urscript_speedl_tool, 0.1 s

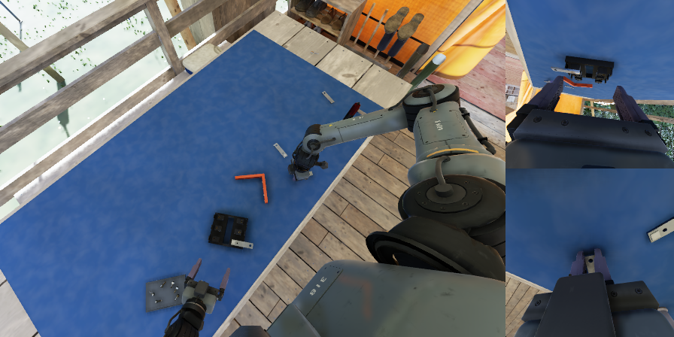R 192 854 297, 0 100 0, -16 0 99, 19. L -136 761 -70, 21 67 71, -96 0 29, 94. Base. Head -43 69. Camera 867, 0 93 36, 100 0 0

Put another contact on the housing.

speedl(in_tool([0.001, -0.001, -0.098, 0.00, 0.00, 0.00]), a=5) # right
rq_move(232) # right
speedl(in_tool([-0.019, 0.002, 0.006, 0.15, -0.17, -0.03]), a=5) # left
rq_move(110) # left
set_base([0.000, 0.000, 0.00])
set_head([0.00, 0.00])
